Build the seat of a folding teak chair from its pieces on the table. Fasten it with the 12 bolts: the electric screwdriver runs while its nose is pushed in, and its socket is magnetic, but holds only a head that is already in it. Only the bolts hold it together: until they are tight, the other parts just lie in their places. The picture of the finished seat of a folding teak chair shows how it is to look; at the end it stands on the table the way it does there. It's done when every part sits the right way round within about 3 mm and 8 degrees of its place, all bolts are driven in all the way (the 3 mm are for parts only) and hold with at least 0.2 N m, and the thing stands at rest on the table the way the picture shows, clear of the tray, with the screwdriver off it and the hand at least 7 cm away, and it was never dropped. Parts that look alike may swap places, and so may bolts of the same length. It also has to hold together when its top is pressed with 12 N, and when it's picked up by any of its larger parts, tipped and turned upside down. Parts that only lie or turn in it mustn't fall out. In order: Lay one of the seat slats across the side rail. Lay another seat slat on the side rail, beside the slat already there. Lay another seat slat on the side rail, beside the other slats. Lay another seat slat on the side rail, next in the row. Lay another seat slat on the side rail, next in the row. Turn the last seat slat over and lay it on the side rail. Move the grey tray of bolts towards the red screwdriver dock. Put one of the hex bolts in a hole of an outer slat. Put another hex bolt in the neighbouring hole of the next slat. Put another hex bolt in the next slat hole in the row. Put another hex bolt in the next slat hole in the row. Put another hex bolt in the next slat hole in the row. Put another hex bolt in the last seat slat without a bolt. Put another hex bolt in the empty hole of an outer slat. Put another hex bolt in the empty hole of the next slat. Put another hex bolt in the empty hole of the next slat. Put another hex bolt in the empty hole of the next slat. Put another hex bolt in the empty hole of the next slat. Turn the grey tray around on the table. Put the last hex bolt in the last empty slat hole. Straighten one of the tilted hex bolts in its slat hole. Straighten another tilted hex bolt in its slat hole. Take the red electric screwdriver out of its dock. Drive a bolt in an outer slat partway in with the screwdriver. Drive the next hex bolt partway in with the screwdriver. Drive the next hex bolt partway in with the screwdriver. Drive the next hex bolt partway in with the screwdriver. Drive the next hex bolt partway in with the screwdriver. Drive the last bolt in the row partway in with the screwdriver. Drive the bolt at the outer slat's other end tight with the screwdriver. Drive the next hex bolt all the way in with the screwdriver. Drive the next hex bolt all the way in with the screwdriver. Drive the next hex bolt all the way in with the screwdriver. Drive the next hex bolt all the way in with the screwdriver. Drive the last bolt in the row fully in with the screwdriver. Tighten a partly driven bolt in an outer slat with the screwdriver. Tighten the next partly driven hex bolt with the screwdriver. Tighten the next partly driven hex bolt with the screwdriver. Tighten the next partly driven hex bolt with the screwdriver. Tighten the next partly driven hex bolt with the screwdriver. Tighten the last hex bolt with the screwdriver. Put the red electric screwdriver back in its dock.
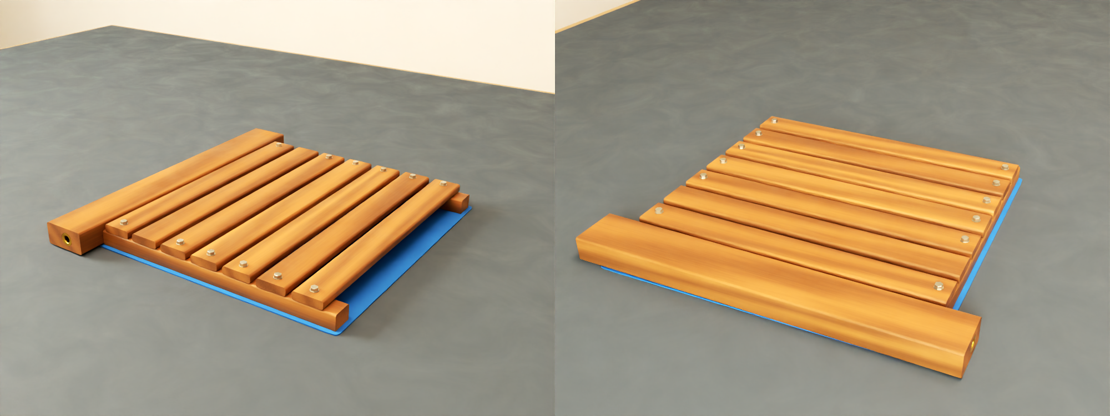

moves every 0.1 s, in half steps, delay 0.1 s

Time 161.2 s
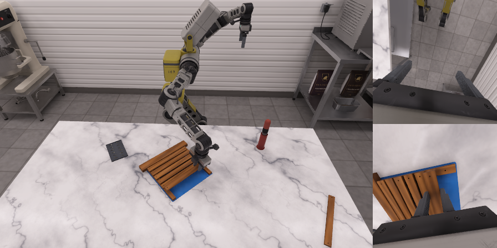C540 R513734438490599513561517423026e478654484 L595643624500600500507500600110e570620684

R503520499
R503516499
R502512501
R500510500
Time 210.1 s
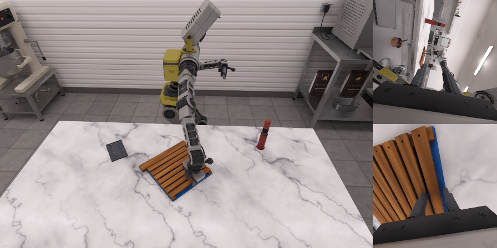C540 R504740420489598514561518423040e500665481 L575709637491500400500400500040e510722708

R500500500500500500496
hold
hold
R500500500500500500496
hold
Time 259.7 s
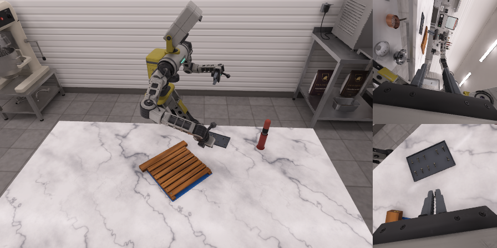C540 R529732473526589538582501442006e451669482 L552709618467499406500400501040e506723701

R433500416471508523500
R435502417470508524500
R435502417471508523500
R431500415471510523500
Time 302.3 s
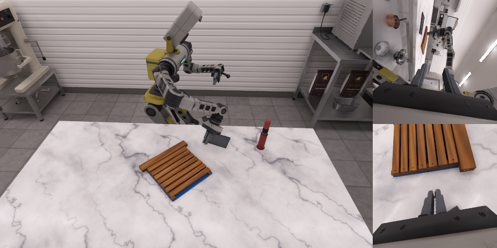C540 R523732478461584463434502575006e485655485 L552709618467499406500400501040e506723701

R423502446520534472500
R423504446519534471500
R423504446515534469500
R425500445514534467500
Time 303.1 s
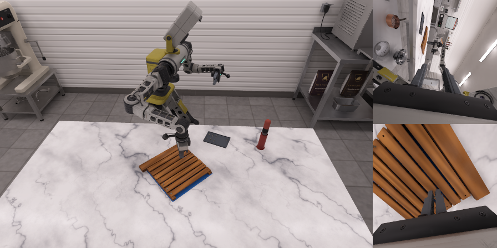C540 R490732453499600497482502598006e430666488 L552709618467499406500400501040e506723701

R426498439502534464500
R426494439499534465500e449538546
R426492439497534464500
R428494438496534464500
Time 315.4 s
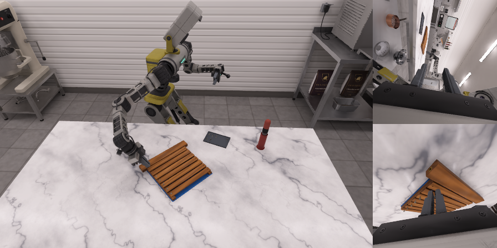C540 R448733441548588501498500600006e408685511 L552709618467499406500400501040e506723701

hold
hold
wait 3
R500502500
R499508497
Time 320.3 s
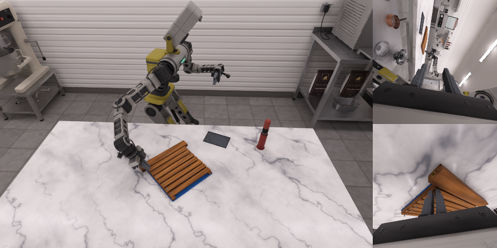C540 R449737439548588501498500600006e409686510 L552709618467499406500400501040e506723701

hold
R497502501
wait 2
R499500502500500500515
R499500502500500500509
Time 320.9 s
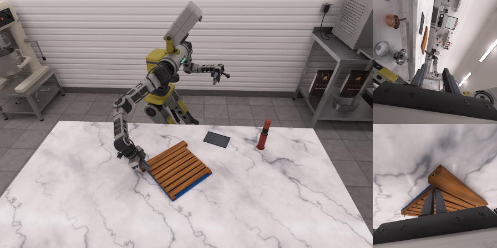C540 R448737440548588501498500600006e409686510 L552709618467499406500400501040e506723701

R500500500
hold
R500496500
R502482501
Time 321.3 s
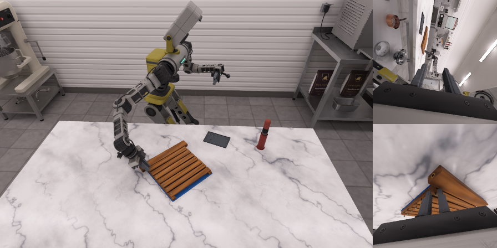C540 R448737440548588501498500600015e409686510 L552709618467499406500400501040e506723701

R509470504499498502500e497494501
R532470518498490510500
R557480530496482520504
R572494541494478526500e503482488
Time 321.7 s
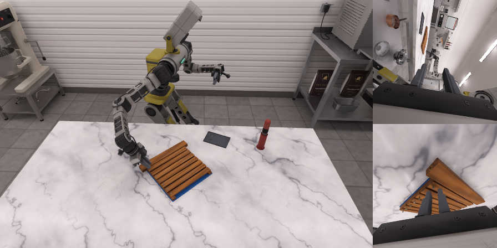C540 R451732441545589502494501600015e408684510 L552709618467499406500400501040e506723701

R578502547495476528505
R580504548494476530500
R580504546492474529505e529474462
R579504544493474527500
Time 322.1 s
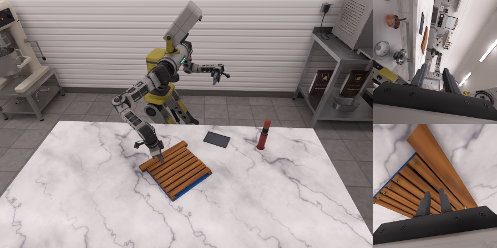C540 R468732451524597503476502597021e410678506 L552709618467499406500400501040e506723701

R578504541491476527500
R577504543488476528500
R580502542487474527500
R582502543487474525500
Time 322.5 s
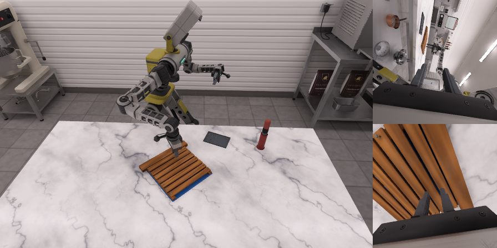C540 R486733461502600498458502591026e421671495 L552709618467499406500400501040e506723701

R580504542486476524500
R579502539484476524500
R578500541482476523500
R579500544482474523500
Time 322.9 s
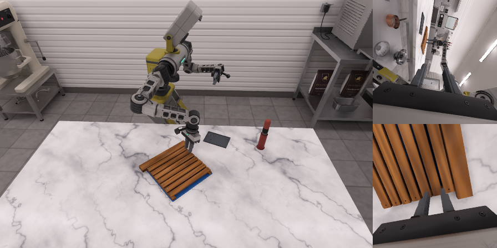C540 R504733470484598486441502581026e443662484 L552709618467499406500400501040e506723701

R583500545482474523500
R586500544481476520500
R586498544477476519500
R586496542475474518500
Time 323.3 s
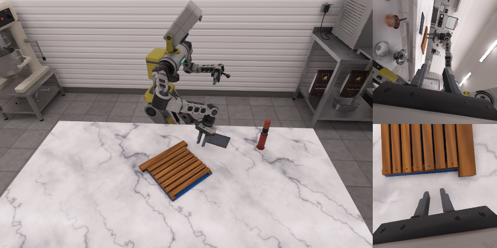C540 R522733479472590467426501567026e473656482 L552709618467499406500400501040e506723701

R587496541476474516500
R587498541477474514500
R588498539475474513500
R588496539474474515500
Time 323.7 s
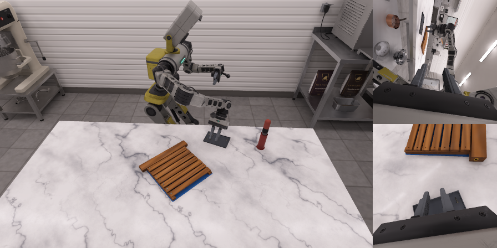C540 R541733489469578446414502551026e500656491 L552709618467499406500400501040e506723701

R583498539475476513500
R568508530480480511500
R546518519486486507500
R523526507492492503500
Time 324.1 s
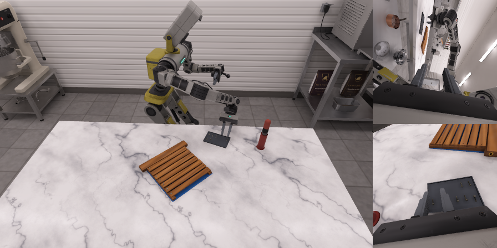C540 R559733496472563428407500536026e519661507 L552709618467499406500400501040e506723701

R506528500
R501518498
hold
hold
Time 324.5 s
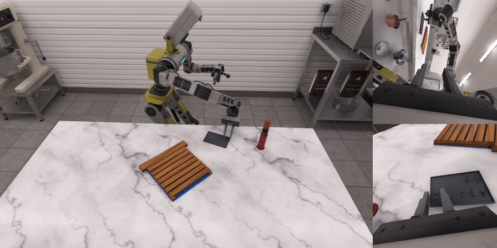C540 R562738497474560425405499532026e523665512 L552709618467499406500400501040e506723701

hold
R500500500
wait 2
R500500500500500500495
R500502500500496500500
R499504497500490500487
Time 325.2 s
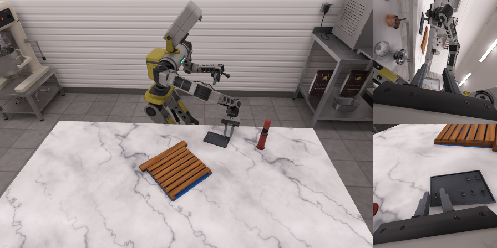C540 R562738497474561425405500532021e522665512 L552709618467499406500400501040e506723701

R500504496500486500500
R500504496500482500500e495486491
R499504497500484500500
R498506499500490500500
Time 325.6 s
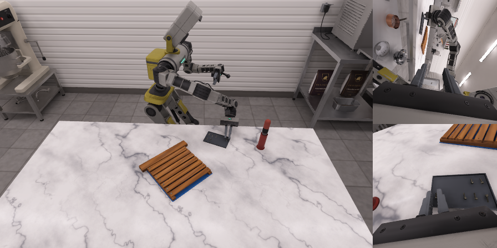C540 R562739497483560422402500521012e521663510 L552710618467499406500400501040e506723701

R500506500500494500500
R500506500500496500497e495510496
R498504499500494500500 Le498496499
R496504498500490500500
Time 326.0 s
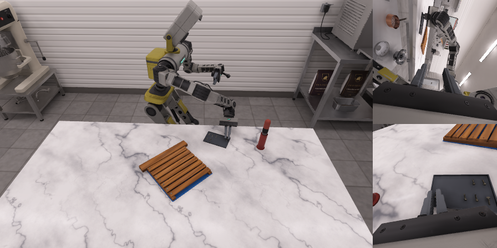C540 R562740496487561421401500516008e520663509 L552709618467499406500400501040e506722701

R497502501500486500500
R497496501500486500500
R496502500500488500500e489502489
R497502501500490500500 Le500500500
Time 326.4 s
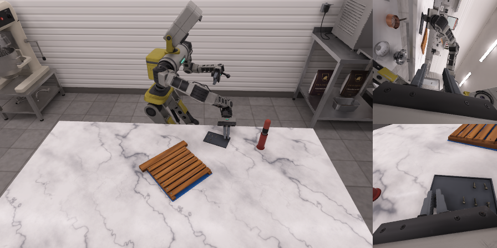C540 R561741497495561421400500506008e518663506 L552709618467499406500400501040e506723701

R497502501500492500500
hold
hold
hold
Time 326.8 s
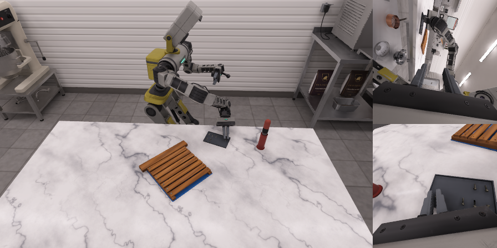C540 R560741497499561420400500501008e516664504 L552709618467499406500400501040e506723701

hold
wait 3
R500500500500506500500
R500500500500512500500
R500500500500520500500
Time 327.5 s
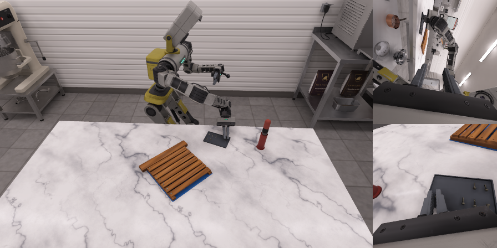C540 R560741497496561421400500505008e517664505 L552709618467499406500400501040e506723701

R498500499500526500500
R497502501500526500500
R497504501500522500500
R499504502500514500500
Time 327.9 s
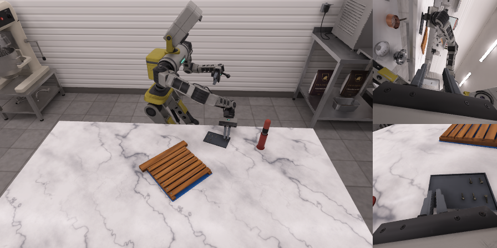C540 R560741497482561423403500523008e519667507 L552709618467499406500400501040e506723701

R500504500500506500500
hold
R500502500
R500502500500500500492
hold
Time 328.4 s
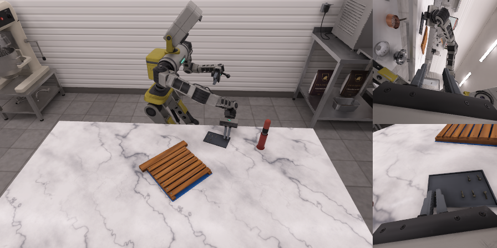C540 R560742497478560423404500527008e520668509 L552709618467499406500400501040e506723701

hold
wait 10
R500490500
R498472499
R489458495505502498500
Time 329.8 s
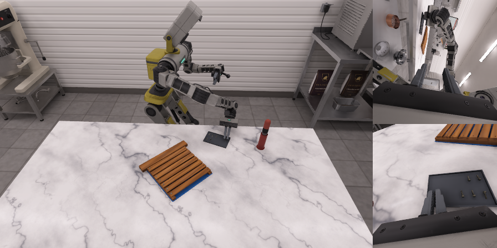C540 R560741497478560423404500527006e520668509 L552709618467499406500400501040e506723701

R474452489513506495500
R451466482527512492500
R428488476540518486500
R416500472547520481500
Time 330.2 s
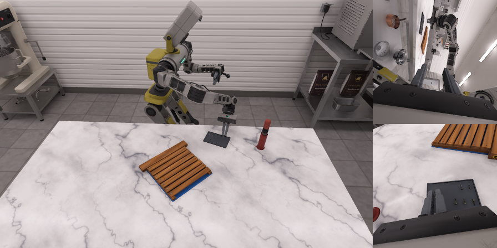C540 R554732495478569432405501532006e512660499 L552709618467499406500400501040e506723701

R416502474548522479500
R415504475548522479500
R417502476547520476500
R417500476546520473500
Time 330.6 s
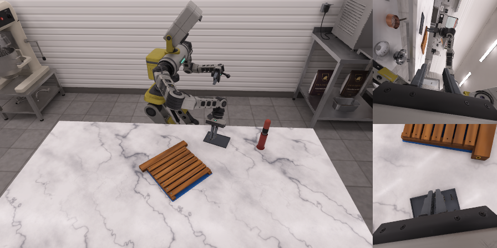C540 R536732489483592464411501547006e482659484 L552709618467499406500400501040e506723701

R419500477544522473500
R419498475543522470500
R418498473543520470500
R419496471542520467500
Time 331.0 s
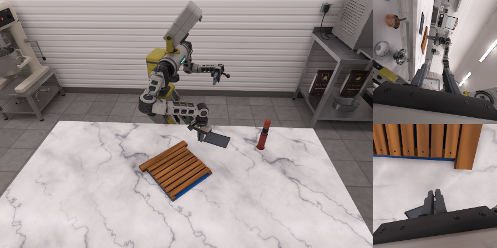C540 R518732484501600499420502561006e446661483 L552709618467499406500400501040e506723701

R420494469540522467500e382524555
R430496471535518469500
R443502476529514473500
R463514485518510484500
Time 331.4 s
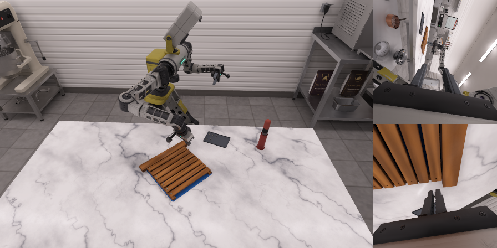C540 R501731478528593526431501572006e421666494 L552709618467499406500400501040e506723701

R483524493
R497520497
R500510500500500500500
hold
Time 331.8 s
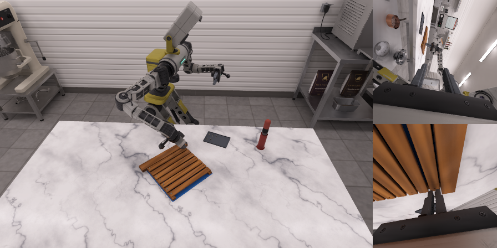C540 R496734476536588531434500575006e418667496 L552709618467499406500400501040e507723701

hold
hold
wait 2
R498506499
R496510498
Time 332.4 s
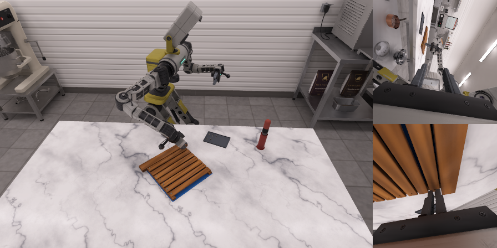C540 R496735476536588531434500575006e417667496 L552709618467499406500400501040e507723701

R502510501
R505506504
R505502504
hold
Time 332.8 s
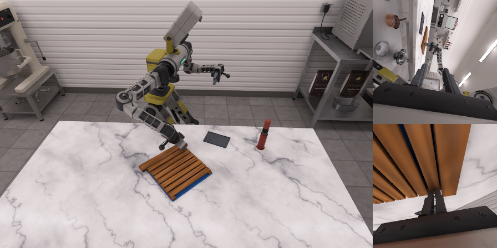C540 R496737476536588531434500575006e418667496 L552709618467499406500400501040e507723701

R500502500e499508502
R498502499
R496502498
hold
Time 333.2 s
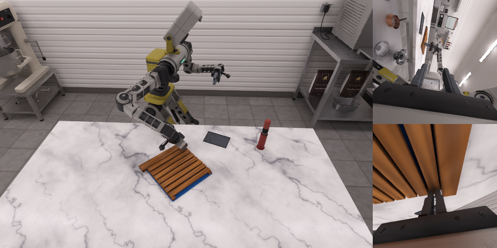C540 R496737476536588531434500575006e418668496 L552709618467499406500400501040e506723701

hold
hold
hold
hold
